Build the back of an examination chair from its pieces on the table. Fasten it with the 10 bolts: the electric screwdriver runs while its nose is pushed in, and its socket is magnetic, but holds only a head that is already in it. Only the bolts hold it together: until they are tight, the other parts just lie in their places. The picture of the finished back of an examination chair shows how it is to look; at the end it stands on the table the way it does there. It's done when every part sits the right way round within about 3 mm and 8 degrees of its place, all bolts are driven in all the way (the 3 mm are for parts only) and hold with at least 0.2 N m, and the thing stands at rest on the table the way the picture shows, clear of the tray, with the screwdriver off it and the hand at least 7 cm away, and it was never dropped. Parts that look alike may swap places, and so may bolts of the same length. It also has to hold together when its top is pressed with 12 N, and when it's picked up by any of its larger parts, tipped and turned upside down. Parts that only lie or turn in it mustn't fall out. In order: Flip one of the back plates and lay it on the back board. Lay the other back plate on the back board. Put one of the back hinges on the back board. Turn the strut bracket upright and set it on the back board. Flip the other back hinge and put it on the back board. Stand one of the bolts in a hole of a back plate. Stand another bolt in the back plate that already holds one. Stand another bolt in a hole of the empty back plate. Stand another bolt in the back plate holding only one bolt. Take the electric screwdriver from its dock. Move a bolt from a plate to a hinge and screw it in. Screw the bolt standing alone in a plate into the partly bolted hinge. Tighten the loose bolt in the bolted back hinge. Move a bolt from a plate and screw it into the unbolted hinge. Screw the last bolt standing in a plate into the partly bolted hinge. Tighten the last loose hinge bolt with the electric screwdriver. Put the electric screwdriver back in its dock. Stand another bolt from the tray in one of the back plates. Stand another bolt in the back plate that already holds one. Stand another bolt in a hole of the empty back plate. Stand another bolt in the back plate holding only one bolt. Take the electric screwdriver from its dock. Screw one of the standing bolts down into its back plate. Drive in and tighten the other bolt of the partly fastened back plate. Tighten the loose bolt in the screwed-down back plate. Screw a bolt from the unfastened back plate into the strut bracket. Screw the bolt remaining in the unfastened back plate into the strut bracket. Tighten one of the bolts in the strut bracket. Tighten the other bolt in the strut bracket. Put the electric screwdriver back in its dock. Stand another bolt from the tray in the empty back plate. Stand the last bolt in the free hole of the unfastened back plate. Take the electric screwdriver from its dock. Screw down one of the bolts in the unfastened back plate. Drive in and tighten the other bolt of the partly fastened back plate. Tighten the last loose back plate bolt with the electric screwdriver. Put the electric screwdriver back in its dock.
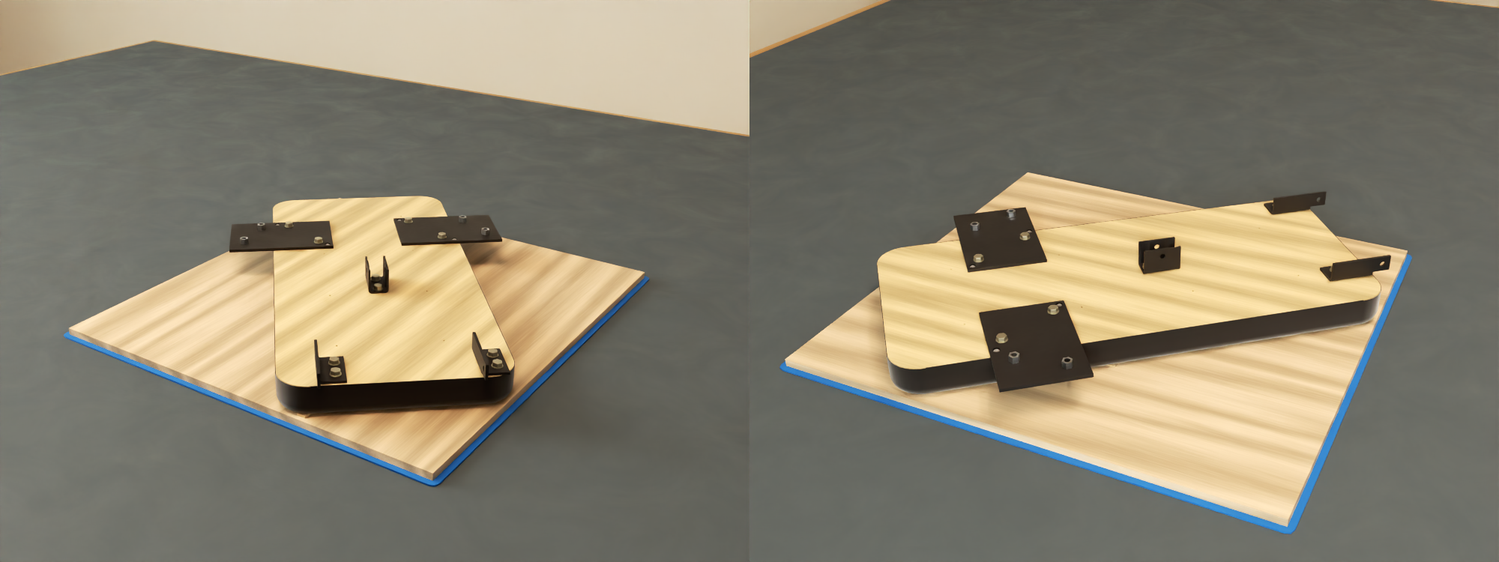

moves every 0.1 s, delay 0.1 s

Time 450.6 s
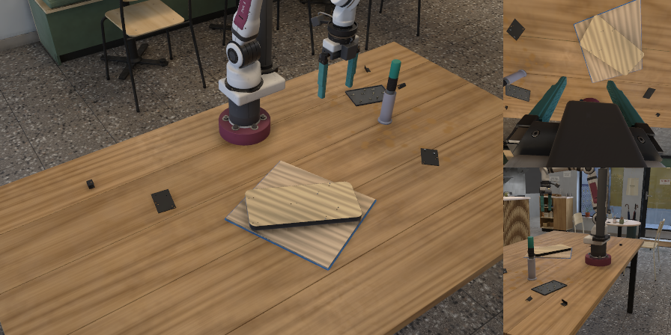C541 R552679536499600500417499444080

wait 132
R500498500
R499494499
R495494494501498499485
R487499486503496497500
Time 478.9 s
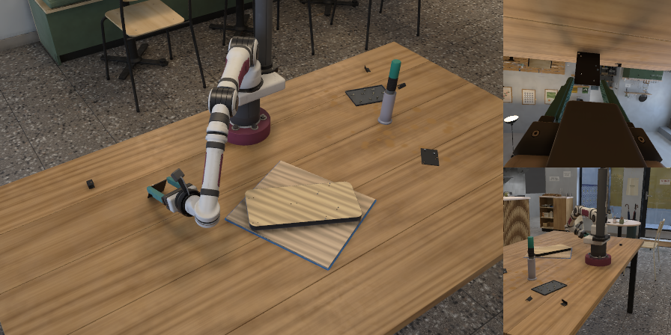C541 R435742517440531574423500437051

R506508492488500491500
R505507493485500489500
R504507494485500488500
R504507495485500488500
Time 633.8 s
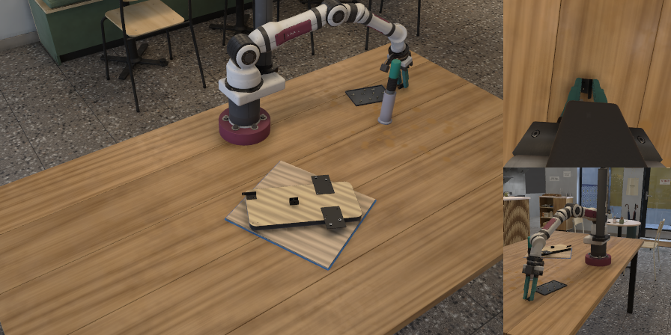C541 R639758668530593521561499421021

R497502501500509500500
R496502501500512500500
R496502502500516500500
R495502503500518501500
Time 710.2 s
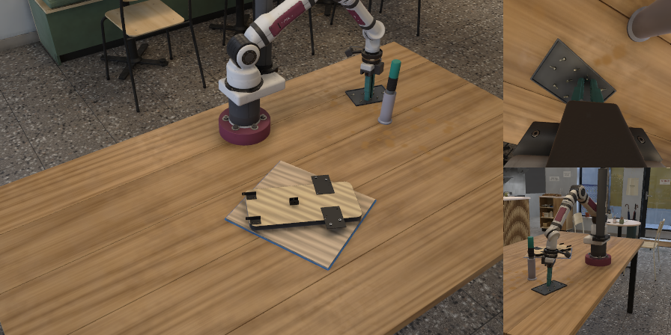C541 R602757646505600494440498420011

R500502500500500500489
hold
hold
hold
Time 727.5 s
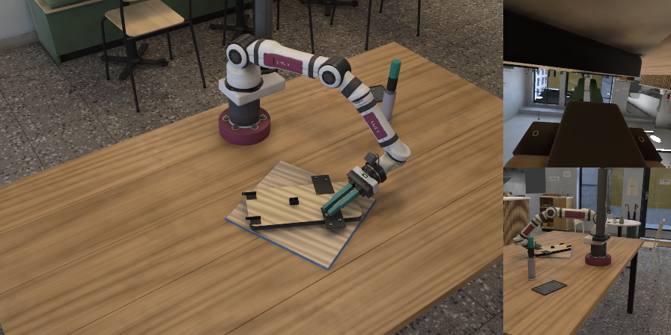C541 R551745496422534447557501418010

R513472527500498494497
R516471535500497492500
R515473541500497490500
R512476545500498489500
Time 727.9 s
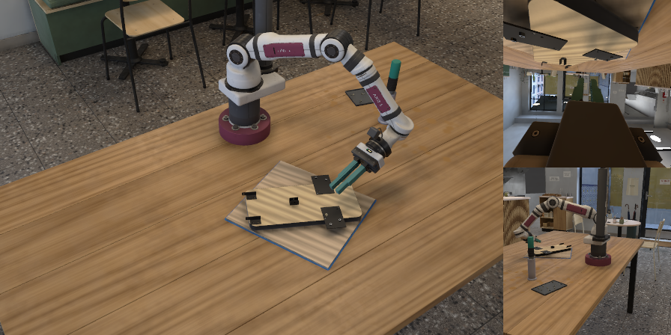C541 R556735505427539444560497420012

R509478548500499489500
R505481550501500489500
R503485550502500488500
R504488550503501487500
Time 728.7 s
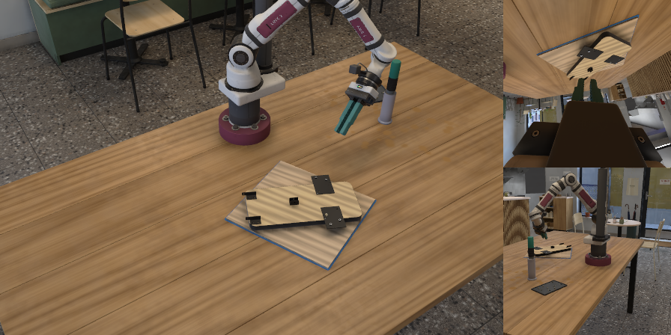C541 R563720549453566442558474423011

R517500553508503484500
R517501554509503484500
R518503553509504484500
R518505552510505485500
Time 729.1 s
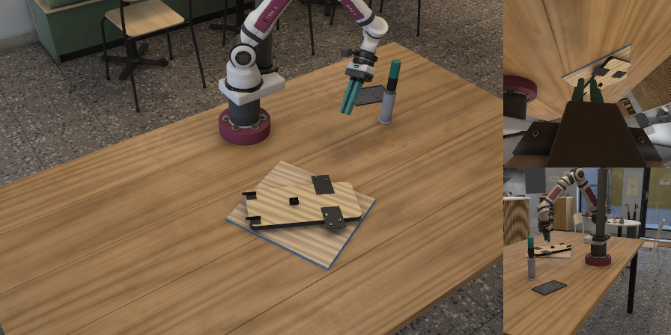C541 R569719572470581450548468419011

R518507551511505486500
R518508551511505486500
R519509552511506488500
R520510553511506489500
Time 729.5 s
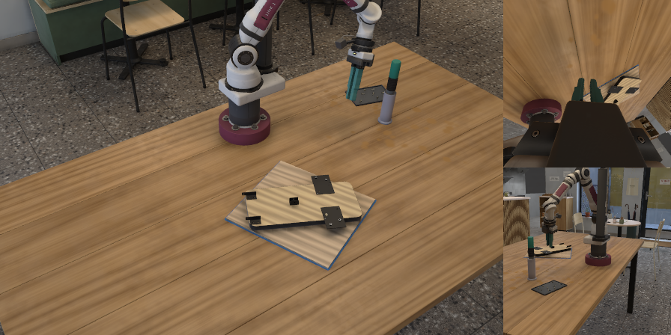C541 R576722594485592463536470412011

R521512552511506490500
R522515550511506492500
R524519549511505493500
R525521548510505493500
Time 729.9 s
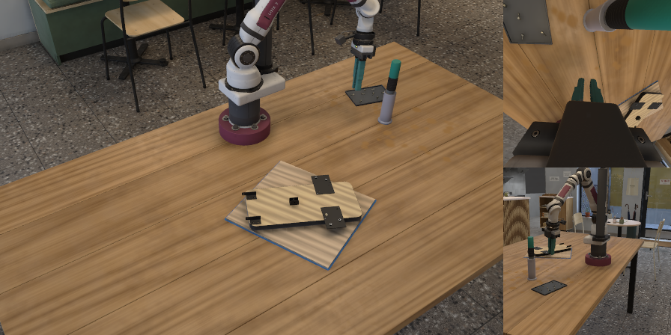C541 R585728616495597477524478405011

R523522546510505494500
R522523544510505494500
R520524543509505495500
R516525540508505496500
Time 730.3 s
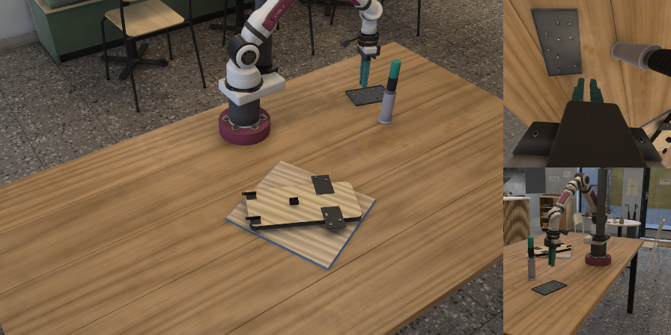C541 R595737636502599489515489402011

R512523533507504496500
R509519525505503497500
R506515515504502498500
R503511507
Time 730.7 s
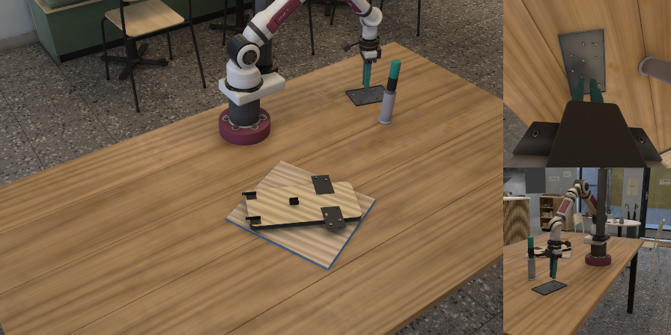C541 R600747650506600497508496400011

R502506503
hold
hold
hold
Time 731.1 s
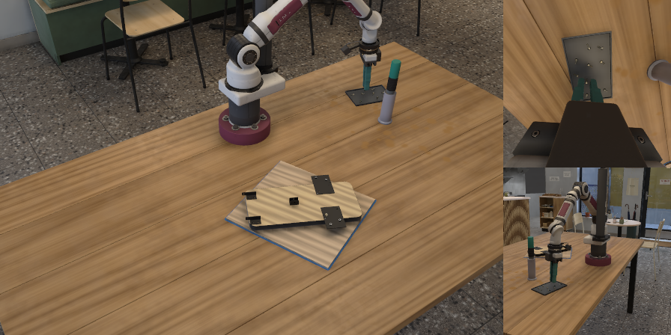C541 R601750652507600499508498400011

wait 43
R498501500
R495503500
R493506500
R491509500
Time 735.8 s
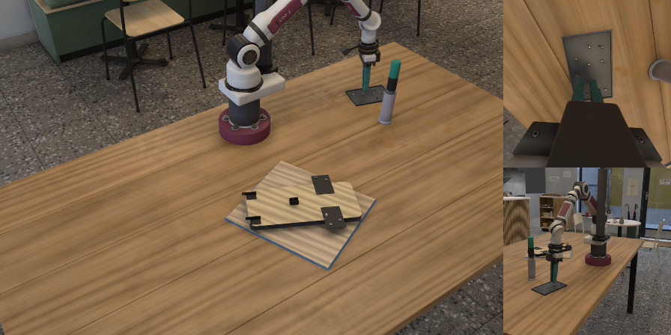C541 R600751652507600499508499400011

R492511500
R494512500
R497510500
R500507500
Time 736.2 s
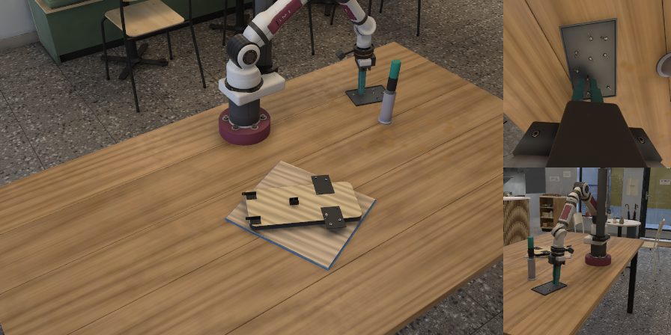C541 R597755652507600499508498400011

R501504500
hold
hold
R500501500500500499489
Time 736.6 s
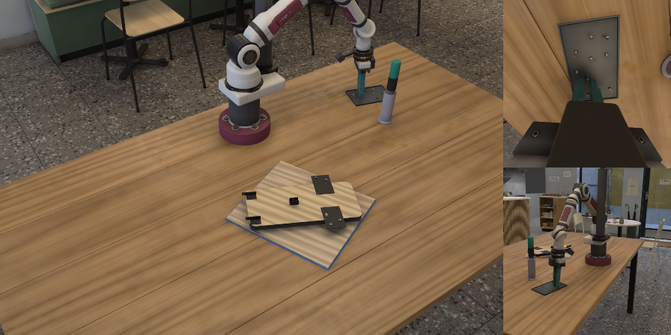C541 R597757652507600499508499400011

hold
hold
hold
hold
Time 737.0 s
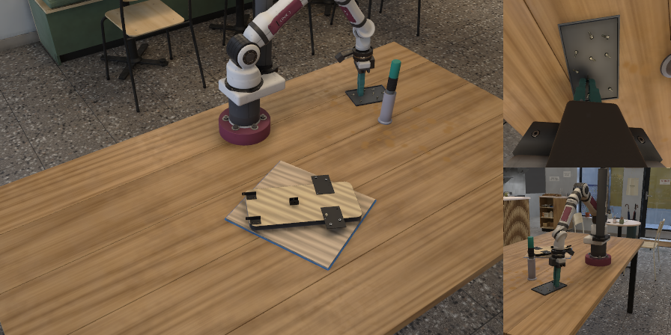C541 R597757652508600499508499400006

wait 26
R500500499
R500497498
R499492496499499501500
R496486488497498501500
R493482479496497502500
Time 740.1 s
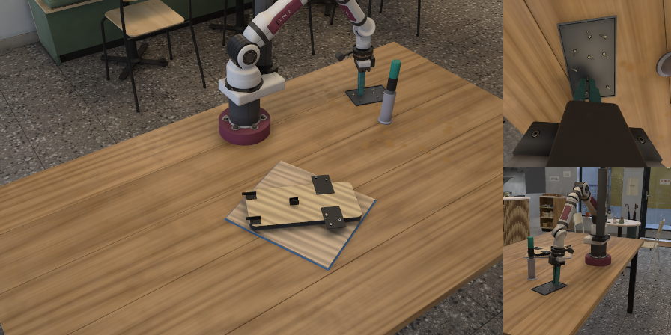C541 R596755651507600498509498400006

R489482467494496503500
R484483458491494504500
R480485453489493505500
R478487452489493505500
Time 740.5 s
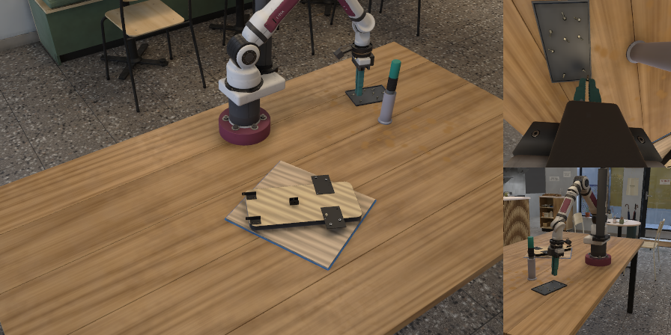C541 R592748638505600491515491402006

R478490451489493506500
R478492450488493507500
R478493450488492508500
R478492449488491509500
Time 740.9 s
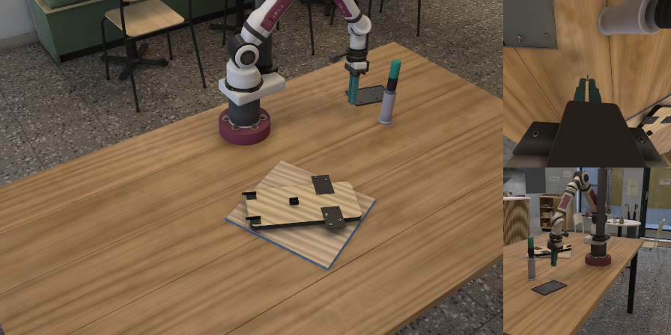C541 R581742614498597475529477407006

R479493448487491510500
R481495447487491511500
R482496448487491511500
R482496450487492511500
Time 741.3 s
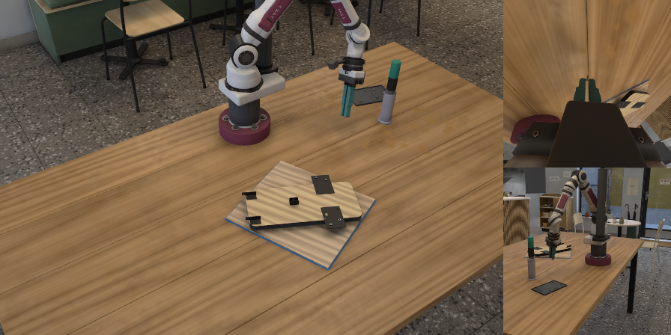C541 R573740592488590459545468417006

R484496451488492512500
R485496451489492513500
R486496451489492514500
R488495452489492514500
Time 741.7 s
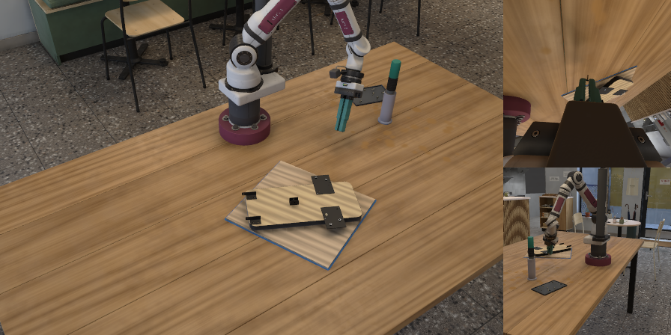C541 R566738571479580444561466428006

R489496454489492514500
R490497456490492515500
R491498455491492515500
R492498453492492515500
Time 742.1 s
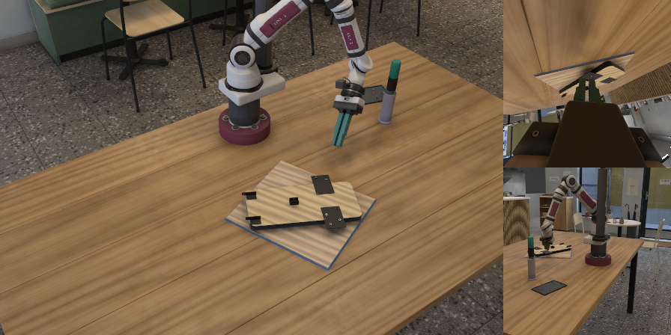C541 R562737551469566431575472440006

R493499451493493516500
R496501448493493516500
R497503447493493515500
R498504447494494514500
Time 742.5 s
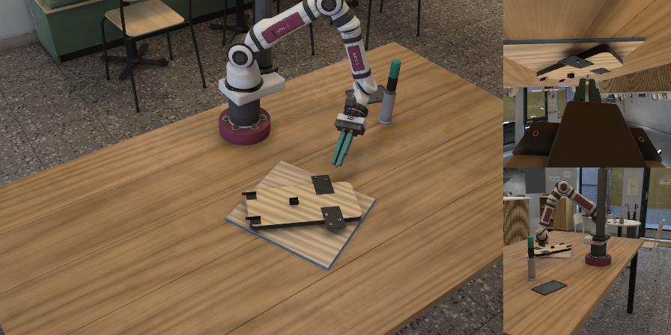C541 R560737529463551423586487450006

R498506449495495513500
R497508453495496512500
R497510461496496510500
R497513470497497507500
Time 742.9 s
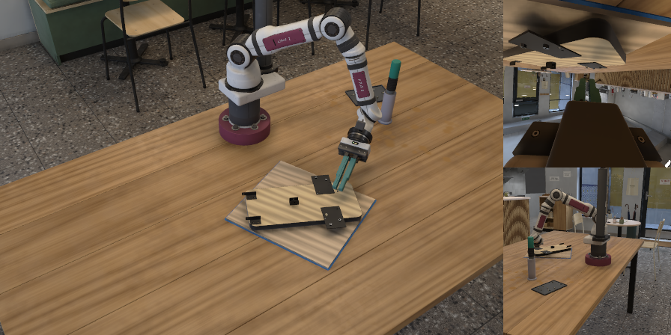C541 R559740508458538418589501455006

R498512481498498504500
R499511491499499502500
R500507497
hold
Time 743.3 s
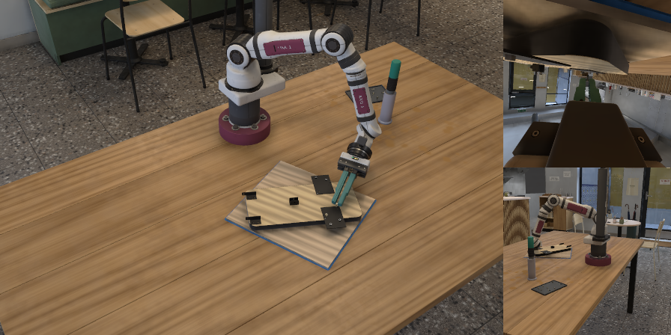C541 R558745501458534416590505457006

hold
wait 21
R501502499
R502503498
R502504499
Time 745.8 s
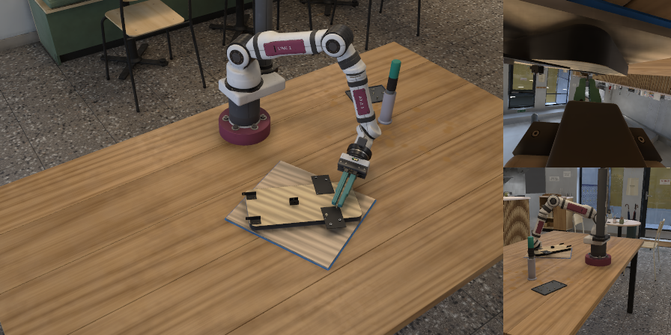C541 R558745501458534416590505457006

R501504500
R500503500500499500500
hold
hold
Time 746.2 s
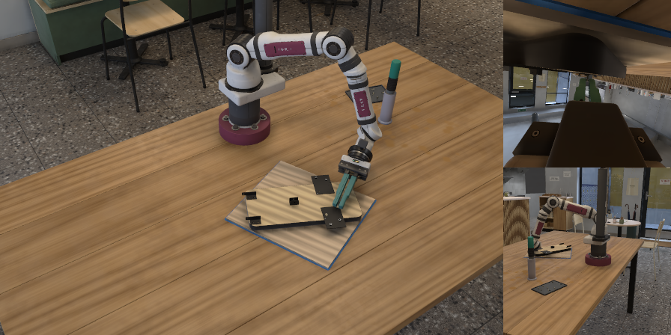C541 R559747501458533416590505457006

hold
hold
hold
hold
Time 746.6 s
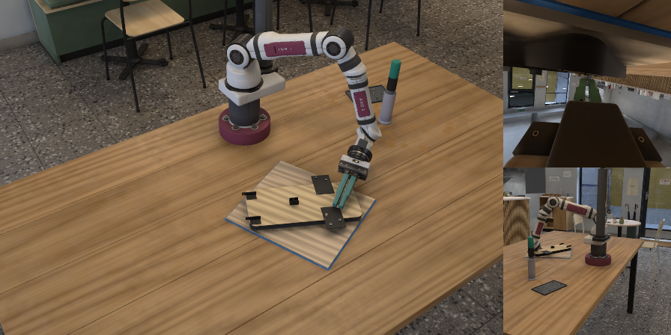C541 R559747501458533415590505457006

R500500500
R500498500
R500497500
hold
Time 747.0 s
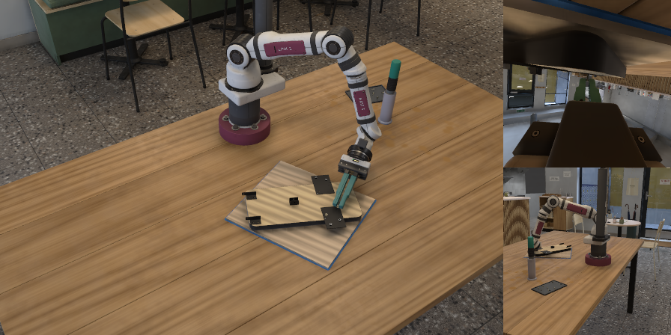C541 R559746501458534416590505457006

R501501501
R501502501
R500503500
R500503500
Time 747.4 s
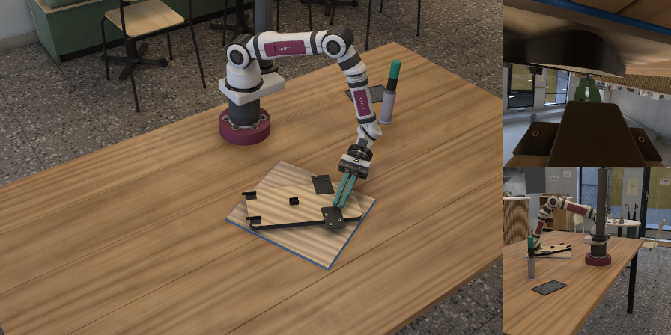C541 R559746501458534416590505457006

R500502500
hold
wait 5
R500501500
R501499500
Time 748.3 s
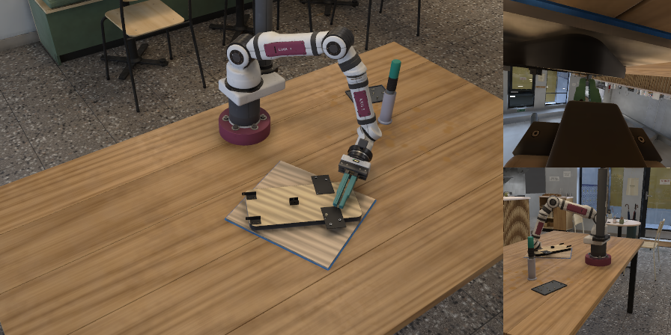C541 R559747501458533415590505457006

R500498500
hold
R499500501
R500501501
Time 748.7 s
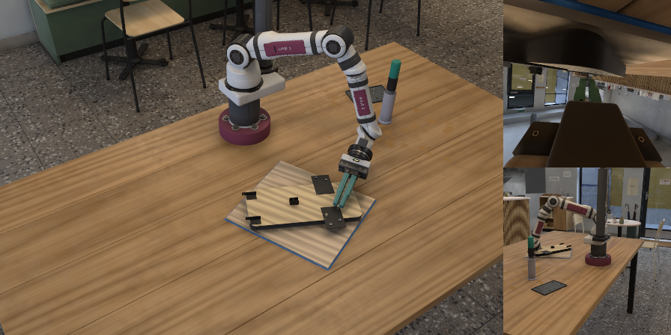C541 R559746501458534416590505457006

R500502500
R500503500
hold
hold
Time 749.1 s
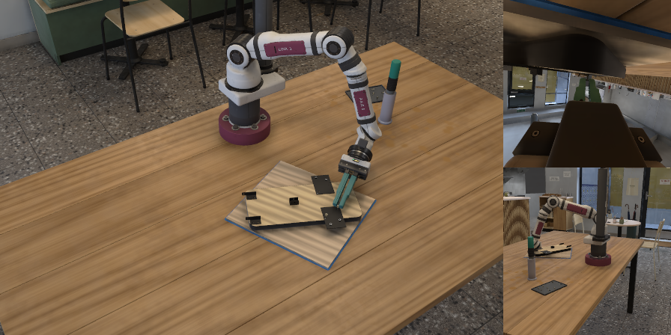C541 R559747501458533415590505457006

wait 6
R500499500
R500497499
R500497499
R500499500
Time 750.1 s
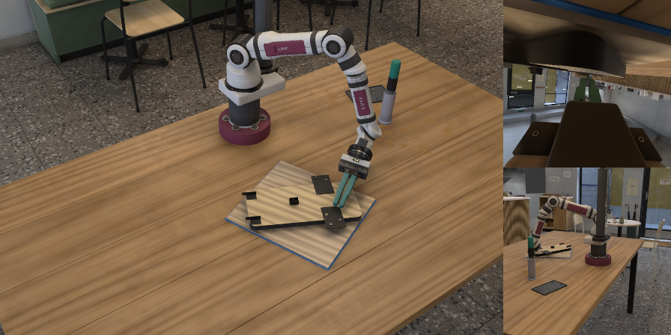C541 R559746501458534416590505457006

R500501501
R500502501
R500503500
R500503500
